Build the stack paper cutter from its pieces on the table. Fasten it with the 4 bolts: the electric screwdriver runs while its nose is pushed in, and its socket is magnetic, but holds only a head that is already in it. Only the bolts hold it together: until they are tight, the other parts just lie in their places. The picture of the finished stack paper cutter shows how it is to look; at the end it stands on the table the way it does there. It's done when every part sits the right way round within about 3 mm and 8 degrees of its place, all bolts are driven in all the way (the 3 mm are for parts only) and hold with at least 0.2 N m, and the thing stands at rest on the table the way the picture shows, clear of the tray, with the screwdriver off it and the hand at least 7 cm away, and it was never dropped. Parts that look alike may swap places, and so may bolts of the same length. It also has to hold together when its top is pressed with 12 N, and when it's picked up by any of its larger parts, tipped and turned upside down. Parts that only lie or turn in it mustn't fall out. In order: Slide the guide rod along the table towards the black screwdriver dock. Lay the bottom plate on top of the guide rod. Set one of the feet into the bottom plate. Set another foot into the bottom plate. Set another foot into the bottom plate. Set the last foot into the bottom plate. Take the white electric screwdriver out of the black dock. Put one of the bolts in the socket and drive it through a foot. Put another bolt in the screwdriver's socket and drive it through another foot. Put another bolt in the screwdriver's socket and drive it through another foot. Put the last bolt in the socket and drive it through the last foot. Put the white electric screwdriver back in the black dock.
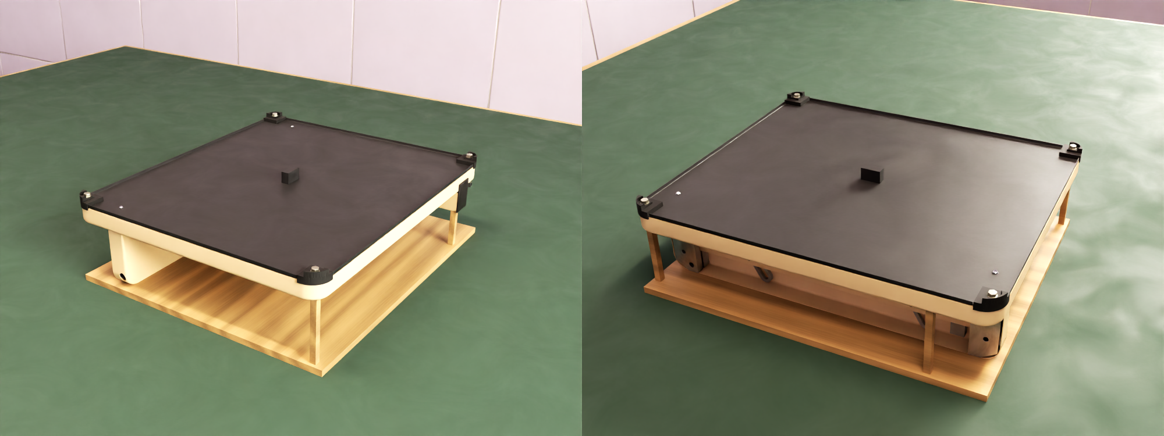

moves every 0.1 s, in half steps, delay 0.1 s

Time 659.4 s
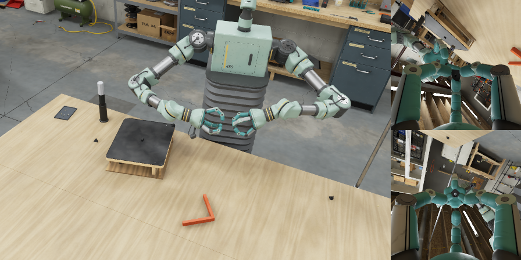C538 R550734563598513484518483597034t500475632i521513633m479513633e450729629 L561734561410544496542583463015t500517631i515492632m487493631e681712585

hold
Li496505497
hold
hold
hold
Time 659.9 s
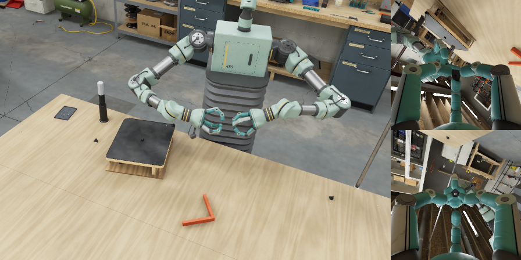C538 R550734563598513484518483597034t500475632i521513633m479513633e450729629 L561734561410544496542583463015t500517631i515493632m488493631e681712585

hold
hold
hold
hold
hold
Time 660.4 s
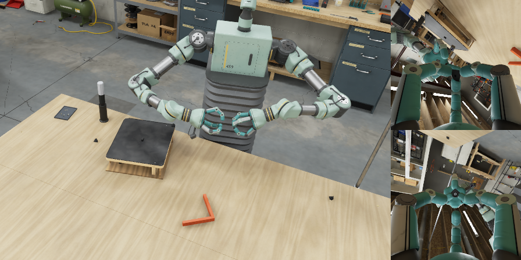C538 R550734563598513484518483597034t500475632i521513633m479513633e450729629 L561734561410544496542583463015t500517631i515493631m488493631e681712585

hold
hold
hold
hold
hold
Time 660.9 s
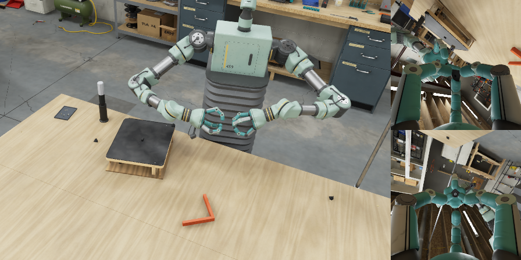C538 R550734563598513484518483597034t500475632i521513633m479513633e450729629 L561734561410544496542583463015t500516631i515493631m488493631e681712585

Li496504498
hold
hold
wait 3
Li497503498
hold
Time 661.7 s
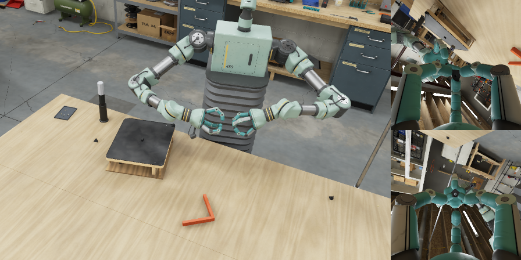C538 R550734563598513484518483597034t500475632i521513633m479513633e450729629 L561734561410544496542583463015t500516631i514493631m488493631e681712585

hold
hold
hold
hold
Lm500502499
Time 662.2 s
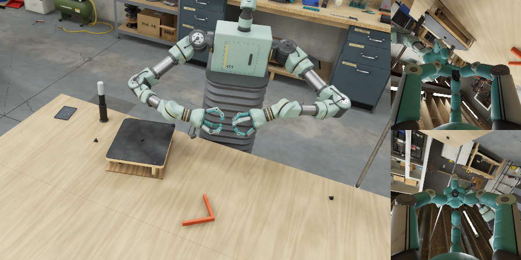C538 R550734563598513484518483597034t500475632i521513633m479513633e450729629 L561734561410544496542583463014t500516631i514494631m488493631e681712585

hold
hold
hold
hold
Li497502499
R507496501498500501500
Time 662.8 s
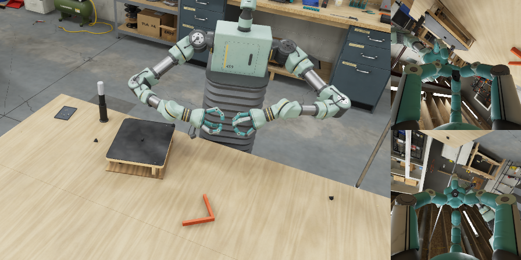C538 R550734563598513484518483597034t500475632i521513633m479513633e450729629 L561734561410544496542583463015t500516631i514493631m487493631e681712585

R518496501496500500500
R535494499492500497500
R548496495489500496500
R557496494489500496500
R557496496489500496500
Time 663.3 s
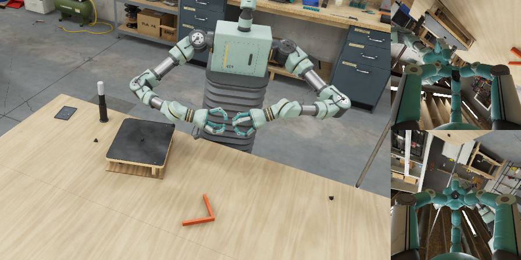C538 R556734562598511484517487598034t500475632i521513633m479513633e454732626 L561734561410544496542583463015t500516631i514493631m487493631e681712585

R549496497490500498500 Li497503498
R540496501
R529496502
hold
hold
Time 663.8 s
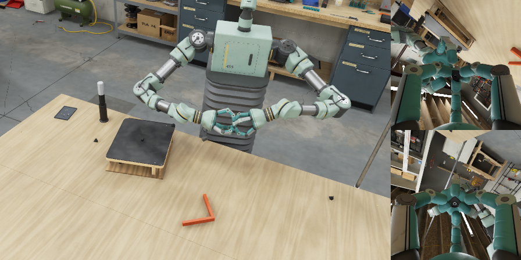C538 R564733562598509484517491598034t500475632i521513633m479513633e458734622 L562734561410544496542583463015t500516631i514493631m487493631e681712585

hold
Rt500506500i495497500m504497500
hold
Rm504497500
Rt500503500i495497499m504497500
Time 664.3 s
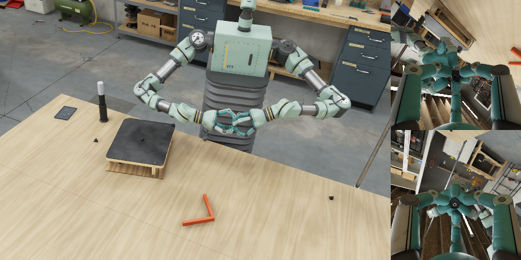C538 R564733562598509484517491598025t500480633i517510633m482510633e458734622 L562734561410544496542583463014t500516631i514493631m487493631e681712585

Rt500503500i495497500m504497500
Rt500503500m504498500
Rt500504500i496497500m505498500
Rt500505500i495497500m505498500 Li498503499m501503500
Rt500505499i495497499m505497500
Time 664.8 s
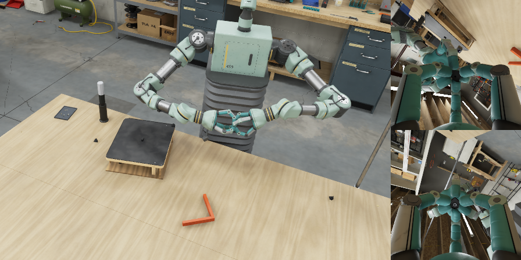C538 R564734562598509484517491598016t500482634i513507634m487507633e458734622 L562734561410544496542583463014t500516631i513493631m488493630e681712585

Rt500506499i494497499m505497499 Lm500503500
Rt500506499i493496498m501500499
Rt500502498i496498497m503499498 L499498503502500499500
Rt500504497i494497495m506497496
Rt500505495i492496493m510495493
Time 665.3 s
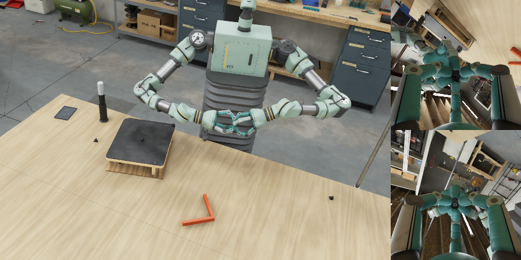C538 R564734562598509484517491598014t500484634i512507634m487507634e458734622 L562734561410544496543583464014t500516631i513493631m488493631e681711585

Rt500507495i491495493m511494493
Lt500494496
Rm509495494 Lm499503500
R501496502
hold
hold
Ri491496494
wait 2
Lm499504500
Rt500505497i493497495m508496495
R500496500t500502499i497499498m503498498
R497496499502500499500t500499500i501500500m499500500
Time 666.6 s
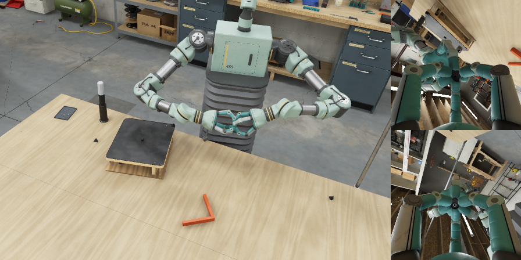C538 R564734562598509484517491598013t500484633i512506634m488506634e458734622 L562734561410544496543583464014t500516631i513493631m488493631e681711585

R499496498t500498500i502501500m498501500 Lt500495496
R502496499t500497500i503501500m497502500
Rt500496500i503502500m496502500
Rt500496499i505503499m495503499 Lt500494496
Rm497502499 Lm501502499
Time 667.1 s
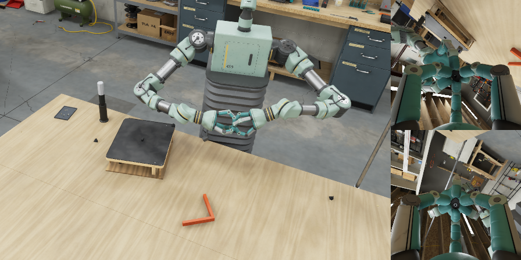C538 R564733561598509484517490598021t500479634i515508634m485508634e458734622 L562734561411544496543583464014t500516631i513493631m487494631e681711585

Ri502502499 L499498503
Rt500507500i495498500m505498500 Lm502502499
Rt500507500i495498500m505498500
Ri495497500m505498500
Rt500505499i495497499m505497499
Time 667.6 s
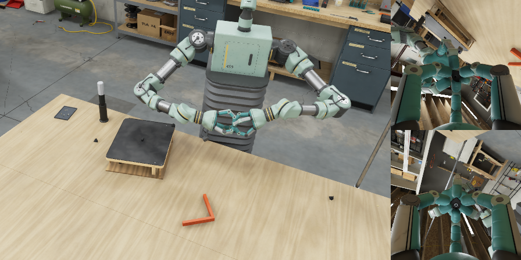C538 R564733561598509484517490598019t500482633i515509634m486508633e458734622 L562734561410544497543583464014t500516631i513493631m488493631e681712585

Rt500505499i495497499m505497500
Rt500505499i497498499m501499500
Rt500506499i499499499m500500499 Lt500495496i499504500m500503500
Rt500506498
Rt500507498
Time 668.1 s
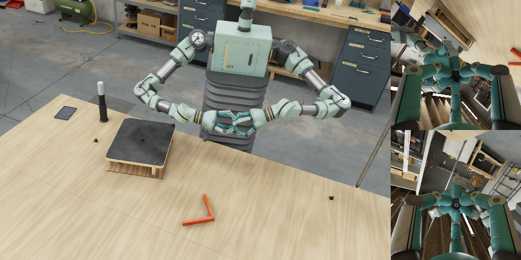C538 R564733561598509484517490598015t500485634i514508634m487508634e458734622 L562734561410544496543583464014t500516631i514493631m488493631e681711585

Rt500507498 Li498503499
Rt500502498i498499498
Rt500503497i495498496m504497497
R502496504t500505495i492496495m507495495 Lm498504500
Rt500507495i491495494m508495494 Lt500494496
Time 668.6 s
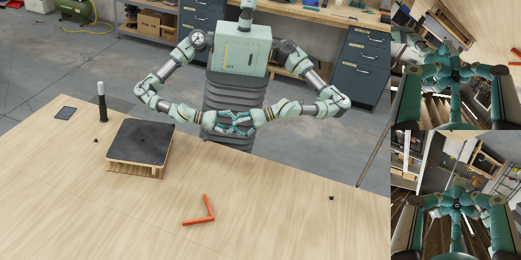C538 R564733561598509484517490598014t500486634i514507633m488508633e458734622 L562734561410544497543583464014t500516631i514493632m489492631e681711585

Rm507495495
Ri492496495 Lt500495496
hold
Li498504498
hold
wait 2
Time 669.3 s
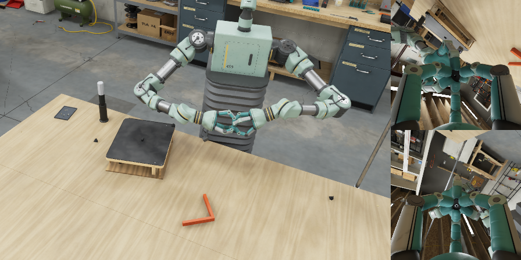C538 R564733561598509484517490598012t500487633i513507632m488507632e458734622 L562734561410544496543583464014t500516631i514493631m488492631e681711585

Rm508496495
hold
hold
hold
hold
hold
hold
Li498503498
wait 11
Rt500506497
Rm508495495
hold
Ri492497496
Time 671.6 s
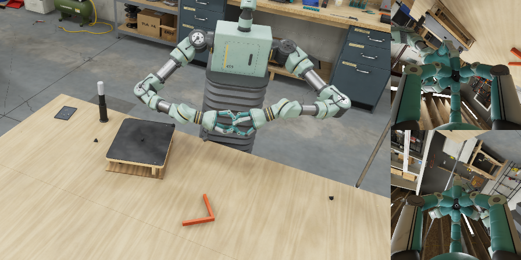C538 R564733561598509484517490598012t500487633i513506632m488507633e458734622 L562734561410544496543583464014t500516631i514493631m488492630e681711585

Rt500506496
hold
Ri492497495
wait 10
Lt500496497i498502499m499503500
Lt500499499i499501500m500501500
Lt500501500i501500500m499500500
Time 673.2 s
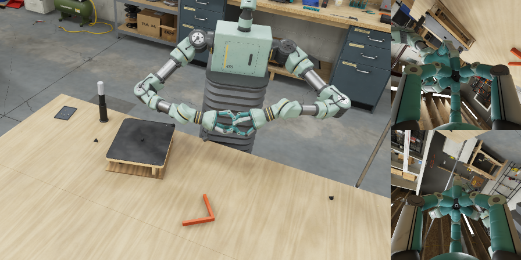C538 R564733561598509484517490598012t500487633i513506633m488507633e458734622 L562734561410544496543583464014t500516631i514493631m489492630e681711585

Rt500506497m508496494 Lt500502500i502499500m498499500
Lt500504500i503498500m496499500
Lt500505500i504498500m495498500
Rm508495494 Lt500506501i507496501m490497502
Li505497501m489497503
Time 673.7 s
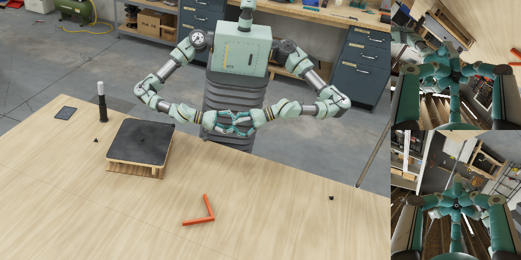C538 R564733561598509484517490598012t500487633i513506633m488507632e458734622 L562734561411545497543583464023t500521631i518490631m487489629e681712585

Lt500503501m488497504
Lm490499503
R496498502 L502496504t500501501m498500501
R483496506499500503500 L512490503m502501500
R464494508495500504500 L530484504497502499500m504501500
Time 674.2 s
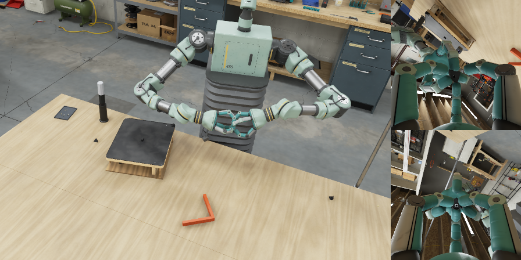C538 R564733561598509484517490598012t500487633i513506633m488507633e458734622 L562734561411544496543583464035t500524633i521488632m476487633e681711585

R435494508484500514500 L556480498490506492500
R411498508471500524500i491498495 L581482489479512483500
R387506508459498534500 L598498479471518476500
R369512508451494542500 L607516470464522470500
R358514508448492546500 L612532461463526468500
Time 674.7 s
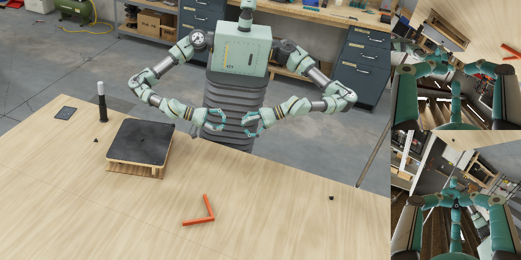C538 R547734562596521482517510598012t500488633i513507633m488507633e448726629 L576733558415553497548573451033t500525633i521488632m479488633e690704590

R355514510447488548500 L616540455463528467500
R357516515450486549500 L618542450464530466500
R357518520450484549500 L617544448464532464500
R357518524451482551500 L617546448466534465500
R357516529451478551500 L615548449466536465500
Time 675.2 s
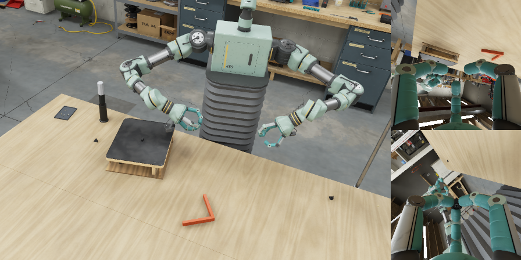C538 R520739564587543478500545589012t500488633i513507633m488507633e437713640 L598742549428570497549548427033t500525633i521488632m479488633e696699595

R358514532453476550500 L615548449468538464500e504474498
R362516535455472551500t500505497 L614548447470540463500
R364518539457470551500 L616548446472540464500
R366520544460468552500 L616548446473540466500
R370520551463466553500 L616546446475542465500
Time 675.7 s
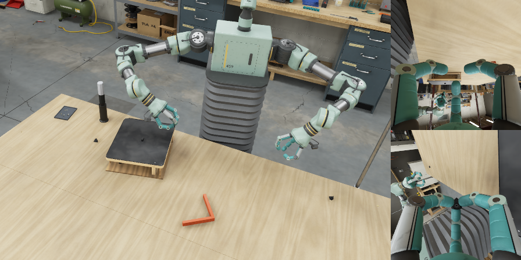C538 R493743570574563476468564570012t500488633i513507633m488507633e431700652 L620752539445584498536522409033t500525633i521488632m479488633e697694595

R370522558463464553500 L614546447477544464500
R374522565465460553500 L614544445479544464500
R376522570467458553500 L612546446481544465500
R379522576471456553500 L614546447482546466500
R381522581473456552500 L618546450484546465500
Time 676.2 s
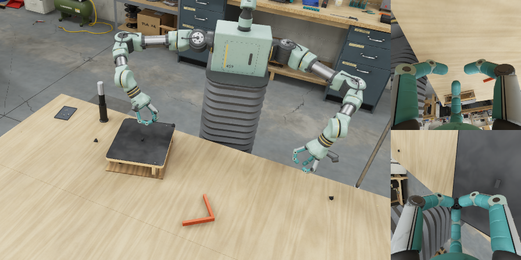C538 R468748581555580476432560542012t500488633i513507633m488507633e428687665 L642762528465594499511504401033t500525633i521488632m479488633e694693591

R386526588476454553500 L617546448486548465500
R391528592478454552500m509496494 L614544445489548466500
R394528595482452552500e510432559 L608546448490548465500
R399528595484450551500 L604548452493546466500
R408526591487452548500 L593548459495544469500
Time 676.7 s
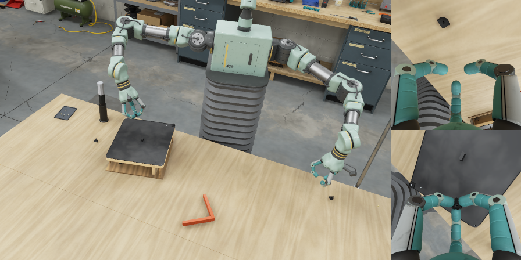C538 R446754598533591477407536510012t500488633i513507633m488508633e429673677 L664771518486599500480497402033t500525633i521488632m479488633e687693585

R420526583490454544500 L581546465496538473500
R442528566494464536500 L558544478499530478500
R462528546497474526500 L538542487500520485500
R481522526 L520530495
hold
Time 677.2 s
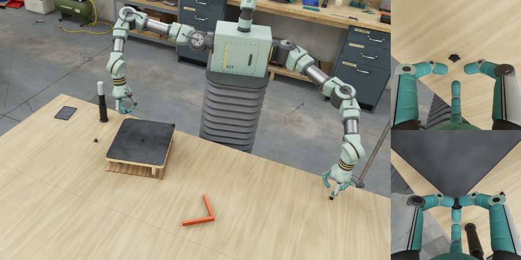C538 R435760609518596478402515487012t500488633i513507633m488508633e431666682 L676780514499600501462500407033t500525633i521488632m479488633e680698580

Rt500504497
hold
hold
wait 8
Rt500504498
hold
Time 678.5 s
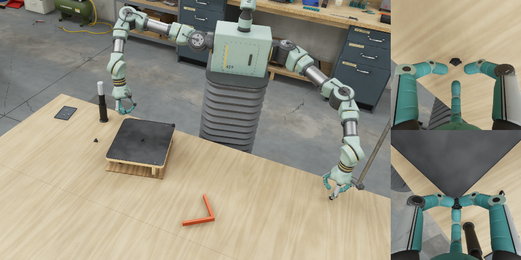C538 R434761610517596478402514486012t500488633i513507633m488508633e431666682 L676781513500600501461500408033t500525633i521488632m479488633e680698580

Ri491497494
hold
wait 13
Rm508495493
hold
hold
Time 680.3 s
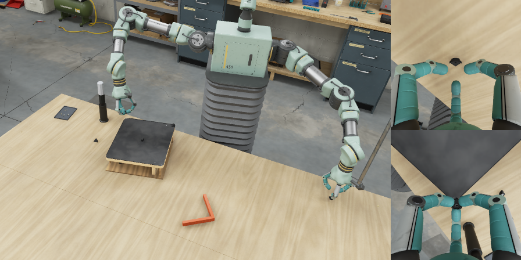C538 R434761610517596478402514486012t500488633i513507633m488508632e431666682 L676781513500600501461500408033t500525633i521488632m479488633e680698580

hold
Rm509495494
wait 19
Rm509496494
hold
hold
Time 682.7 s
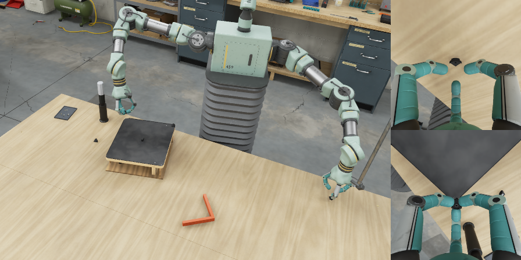C538 R434761610517596478402514486012t500488633i513507633m488508632e431666682 L676781513500600501461500408033t500525633i521488632m479488633e680698580

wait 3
R502500504501500502500t500503498i493498495m507496495
R502506504506500504500t500502498i494499496m506497496
R504514505509500505500t500501499i495499497m505498497
R505520506514500507500i496499498m504498498
R507526506517502508500
R506530508519502509500i497500498m503499498
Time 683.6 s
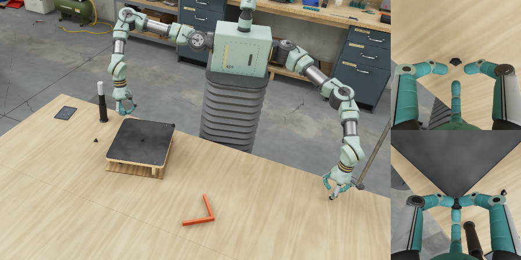C538 R434763610514597483402512487012t500487633i513507633m488508632e430668680 L676781513500600501462500408033t500525633i521488632m479488633e680698580

R506530508519502509500
R503530507515502509500
R503526505i498500499m503499499
R505518502m502499499
R506510499
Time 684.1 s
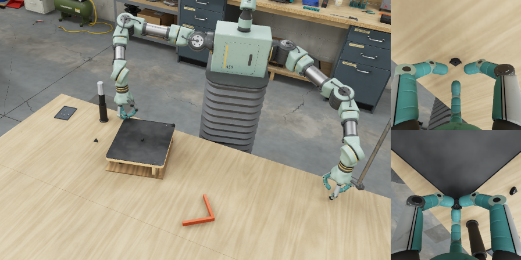C538 R435769612509599492401509489012t500488633i513507633m488508632e429673676 L676781513500600501461500408033t500525633i521488632m479488633e680698580

R505502497
hold
R504498498i498499499
hold
hold
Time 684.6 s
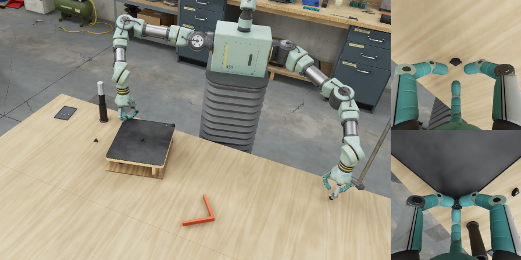C538 R436770611509599493401508489012t500488633i513508633m487508632e429674676 L676781513500600501462500408033t500525633i521488632m479488633e680698580

hold
hold
hold
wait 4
Ri499500500m501499500
Rt500499500i501500500m499500500
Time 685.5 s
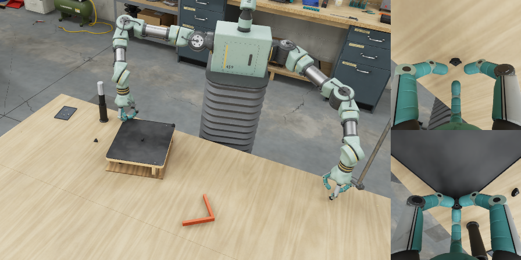C538 R436770611509599493401508489012t500488633i513507633m488508632e429674676 L676781513500600501461500408033t500525633i521488632m479488633e680698580

Rt500498500i502501500m498501500
Rt500496500i503502500m497502500
Rt500495500i504503500m496502500
Rt500494500i503502500
hold
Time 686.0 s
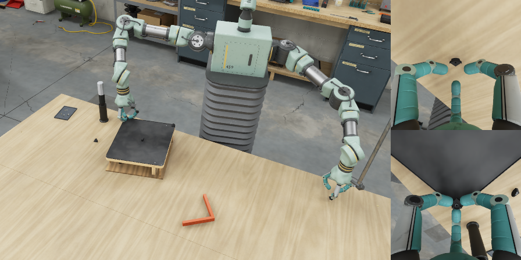C538 R436770611509599493401508489020t500484633i516509633m484510633e429674675 L676781513500600501461500408033t500525633i521488632m479488633e680698580

Rm499500500
hold
hold
R501490502
R499480503
R499464503
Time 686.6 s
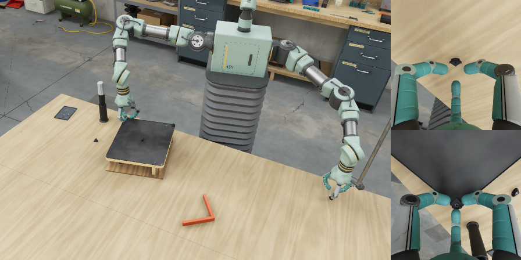C538 R436769611509599493401508489024t500480633i518510633m483510633e429673676 L676781513500600501461500408033t500525633i521488632m479488633e680698580

R500452504
R500448504
R499452503
R500464500
hold
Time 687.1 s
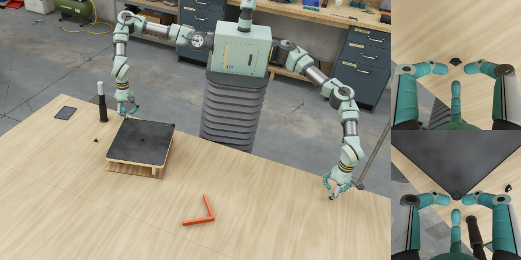C538 R435761611509599493401508489024t500480633i518510633m483510633e430669678 L676781513500600501462500408033t500525633i521488632m479488633e680698580

hold
R501494502
hold
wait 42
R501504502498498501500
R501516502495494498500
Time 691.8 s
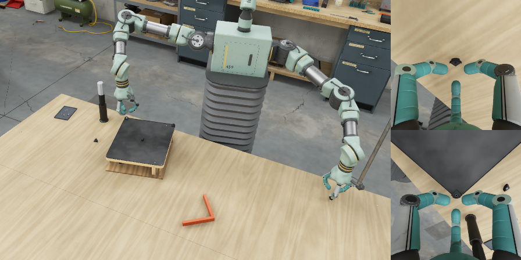C538 R435760611509599493401508489024t500480633i518510633m483510633e430668678 L676781513500600501461500408033t500525633i521488632m479488633e680698580

R501530502490492498500
R501542502487490495500
R499542503488490497500
R499536503
R497526503495496498500
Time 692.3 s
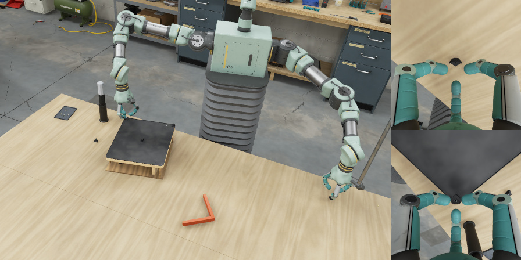C538 R435767611512598487402509483024t500480633i518510633m483510633e429670678 L676781513500600501461500408033t500525633i521488632m479488633e680698580

hold
hold
hold
Rt500505500i495497500m504497500
hold
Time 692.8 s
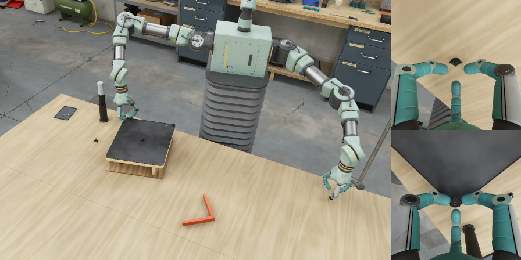C538 R435769611512598486402510482023t500481633i517510633m483510633e429671678 L676781513500600501461500408033t500525633i521488632m479488633e680698580

Rt500505500m504497500
Rt500504500i495497500m505498500
Rt500504500i495497500m505498500
Rt500504500i495497500m505498500
Rt500505500i499500499m500500499
